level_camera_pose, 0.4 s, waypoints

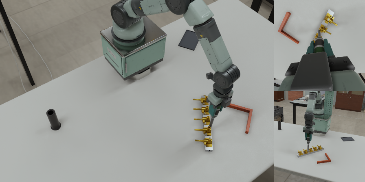R 329 1108 758, 1 100 0, -82 0 -57, 32. Camera 1276, 0 79 61, 100 0 0
R582777439501600500418500443032

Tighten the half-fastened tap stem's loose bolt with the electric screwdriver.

R582778440500600500418500443022
